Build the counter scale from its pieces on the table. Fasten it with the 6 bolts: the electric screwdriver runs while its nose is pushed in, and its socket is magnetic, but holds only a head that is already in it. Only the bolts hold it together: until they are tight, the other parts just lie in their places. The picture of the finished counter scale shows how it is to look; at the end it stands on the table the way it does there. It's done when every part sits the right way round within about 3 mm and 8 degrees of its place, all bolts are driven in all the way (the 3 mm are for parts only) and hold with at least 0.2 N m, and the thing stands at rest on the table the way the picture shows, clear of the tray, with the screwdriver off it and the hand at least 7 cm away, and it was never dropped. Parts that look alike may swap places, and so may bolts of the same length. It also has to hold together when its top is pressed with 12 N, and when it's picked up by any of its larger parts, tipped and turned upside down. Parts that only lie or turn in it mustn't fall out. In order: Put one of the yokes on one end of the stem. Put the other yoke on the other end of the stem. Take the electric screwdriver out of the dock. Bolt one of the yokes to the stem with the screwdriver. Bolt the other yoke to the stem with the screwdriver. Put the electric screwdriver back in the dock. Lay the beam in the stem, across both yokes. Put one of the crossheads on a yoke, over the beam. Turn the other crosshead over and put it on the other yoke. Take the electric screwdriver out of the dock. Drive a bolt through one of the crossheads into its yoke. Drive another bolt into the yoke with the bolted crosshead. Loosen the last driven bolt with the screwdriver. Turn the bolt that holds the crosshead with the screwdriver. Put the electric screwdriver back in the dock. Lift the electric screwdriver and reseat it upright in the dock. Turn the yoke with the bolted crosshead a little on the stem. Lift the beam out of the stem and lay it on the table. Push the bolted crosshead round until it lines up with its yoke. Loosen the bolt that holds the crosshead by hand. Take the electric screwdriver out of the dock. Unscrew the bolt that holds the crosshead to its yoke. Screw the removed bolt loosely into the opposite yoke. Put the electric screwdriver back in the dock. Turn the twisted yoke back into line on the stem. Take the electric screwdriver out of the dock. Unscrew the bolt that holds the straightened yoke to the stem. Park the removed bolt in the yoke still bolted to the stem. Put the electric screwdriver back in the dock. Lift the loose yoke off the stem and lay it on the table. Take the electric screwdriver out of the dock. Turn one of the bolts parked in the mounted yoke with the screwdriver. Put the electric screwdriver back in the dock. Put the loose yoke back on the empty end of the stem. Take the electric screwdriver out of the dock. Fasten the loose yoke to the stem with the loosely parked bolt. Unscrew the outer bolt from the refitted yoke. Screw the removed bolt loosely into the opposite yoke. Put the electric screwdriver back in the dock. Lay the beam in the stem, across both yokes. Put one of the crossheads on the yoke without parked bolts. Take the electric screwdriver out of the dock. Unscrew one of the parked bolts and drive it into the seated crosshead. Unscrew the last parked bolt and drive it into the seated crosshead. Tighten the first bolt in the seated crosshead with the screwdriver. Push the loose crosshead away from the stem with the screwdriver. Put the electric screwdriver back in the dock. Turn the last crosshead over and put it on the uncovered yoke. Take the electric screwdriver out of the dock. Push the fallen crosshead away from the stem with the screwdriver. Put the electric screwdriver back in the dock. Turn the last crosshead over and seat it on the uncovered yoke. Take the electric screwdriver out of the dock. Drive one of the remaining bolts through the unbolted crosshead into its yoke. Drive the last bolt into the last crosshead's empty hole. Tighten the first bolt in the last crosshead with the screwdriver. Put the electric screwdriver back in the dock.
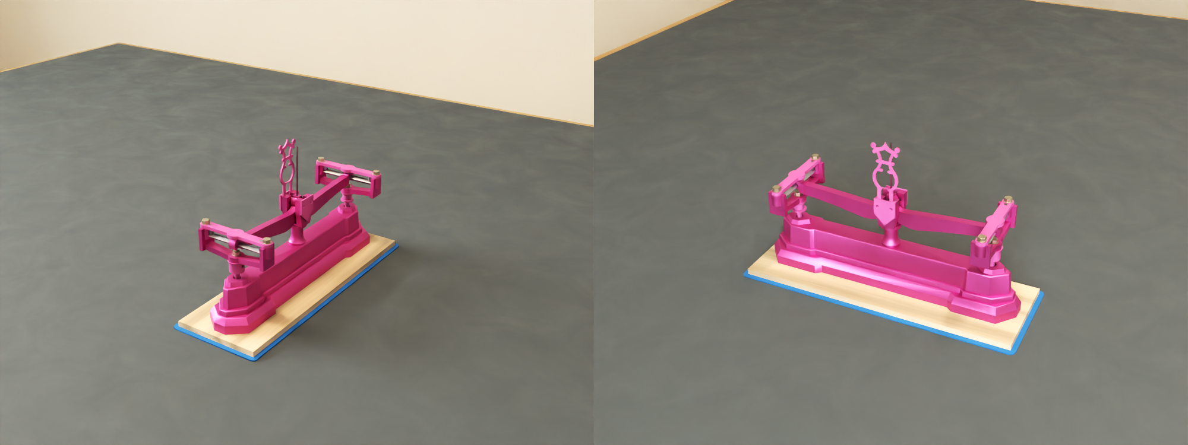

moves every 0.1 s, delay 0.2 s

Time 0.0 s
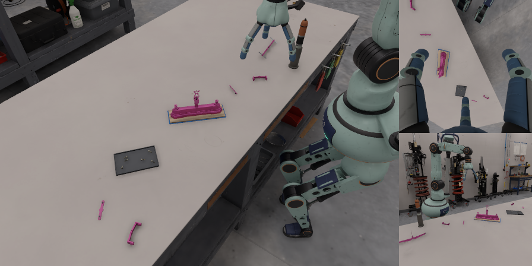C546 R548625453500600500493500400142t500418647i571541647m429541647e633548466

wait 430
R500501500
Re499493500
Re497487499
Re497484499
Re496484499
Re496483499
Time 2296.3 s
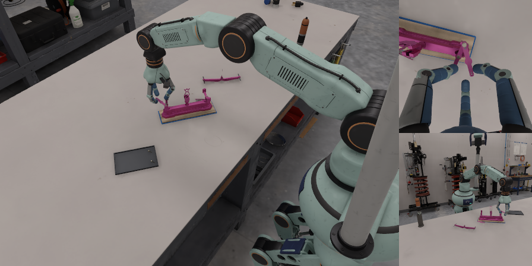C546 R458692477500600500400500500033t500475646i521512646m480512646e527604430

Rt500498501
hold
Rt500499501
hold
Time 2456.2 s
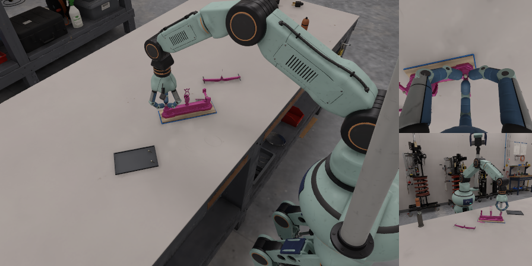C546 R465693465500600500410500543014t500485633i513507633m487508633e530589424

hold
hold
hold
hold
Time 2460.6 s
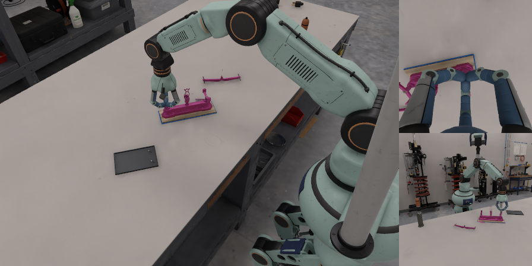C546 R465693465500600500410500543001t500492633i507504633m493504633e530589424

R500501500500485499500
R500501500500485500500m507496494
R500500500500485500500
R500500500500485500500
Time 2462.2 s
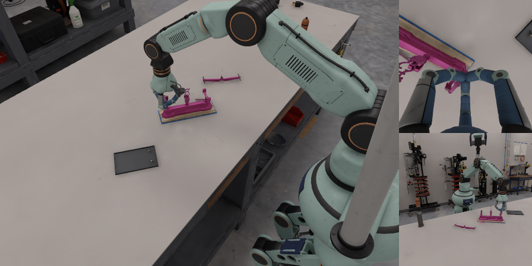C546 R465693465500600500404500473000t500492633i507504633m493504632e530589424

hold
Rt500505497i493496495m506497496
Rt500502499i497498498m503499498
Rt500499500i501500500m499500500
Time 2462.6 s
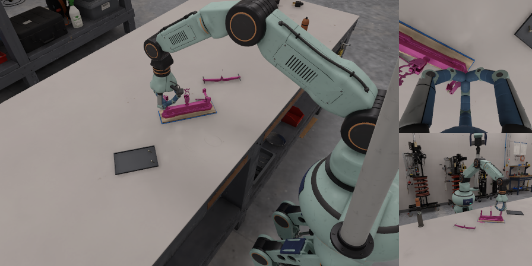C546 R465693465500600500404500473000t500492633i507504633m493504632e530589424

Rt500497500i503501500m497501500
Ri503502500m498501500
Ri502501500
hold
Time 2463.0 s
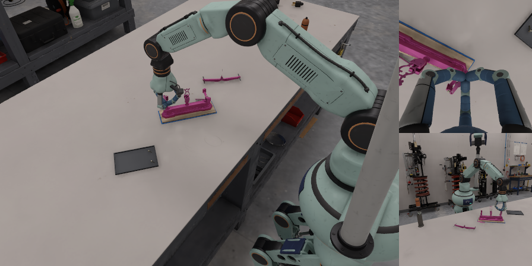C546 R465693465500600500404500473003t500490633i508505633m491504632e530589424

hold
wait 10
R500500500500508500500
R500500500500517500500
R500500500500522500500
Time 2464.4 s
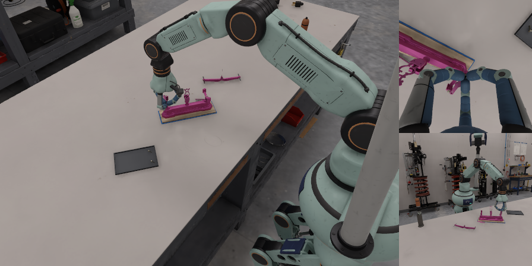C546 R465693465500600500404500473005t500489633i509505633m491505632e530589424

R500500500500523500500
R500500500500522500500
R500500500500522500500
R500500500500515500500
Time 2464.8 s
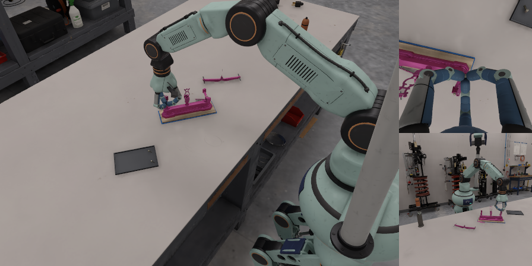C546 R465693465500600500400500508005t500489633i509505633m491505632e530589424

hold
hold
hold
hold
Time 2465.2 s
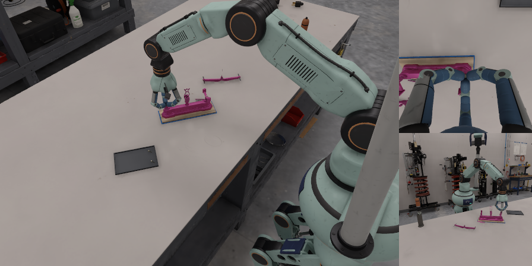C546 R465693465500600500403500525005t500489633i509505633m491505632e530589424

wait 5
Rt500504500i497498500m503499500
Rt500505500i495497500m504498500
Rt500505500m504498500
Rt500502499i498499498m502499499
Rt500504496i495497495m505497495
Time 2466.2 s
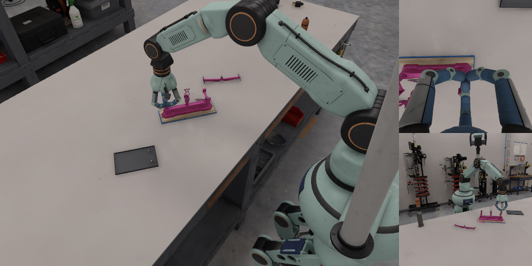C546 R465693465500600500403500525001t500492634i507504634m493504633e530589424

R500501500
Rt500506496i492496495m507496495
Rt500507496i492495494m508495494
Ri491495494m509495494
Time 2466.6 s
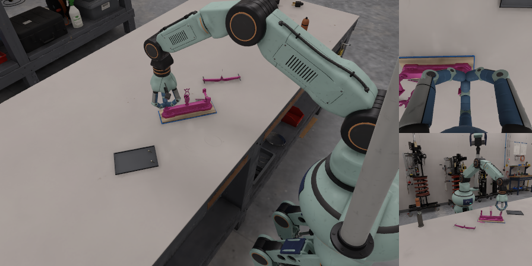C546 R465693465500600500403500525001t500492633i507504633m493504633e530589424

Rt500508495i490494493m509494493
Ri490494492m510494492
Rt500509494i489494491
Ri488493491m511493491
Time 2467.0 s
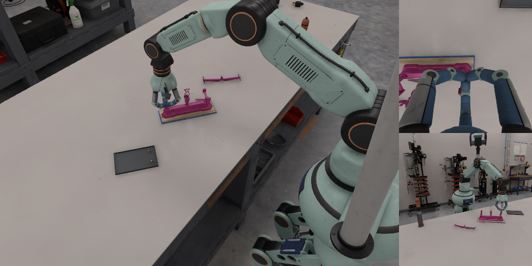C546 R465693465500600500403500525000t500492633i507504633m493504633e530589424

Rt500510493i488493490m512493490
Ri487492489m513492489
Rt500511492
Ri486492488m514492488
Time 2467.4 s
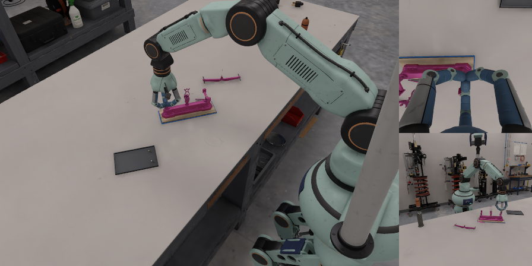C546 R465693465500600500403500525000t500493633i507504634m493504633e530589424

R500500500t500512491i485491487m515491487
hold
Rt500512490i484490486m516490486
Rt500513490i483490485m517490485
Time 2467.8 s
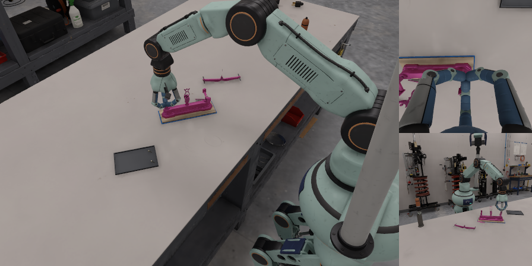C546 R465693465500600500403500525000t500493633i507504634m493505633e530589424

hold
hold
hold
hold
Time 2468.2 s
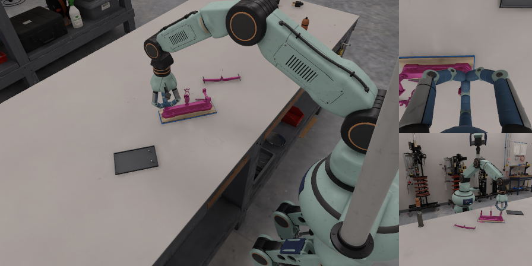C546 R465693465500600500403500525000t500493634i507504634m493504633e530589424

hold
hold
Rt500516486i479488479m521488479
Rt500517486
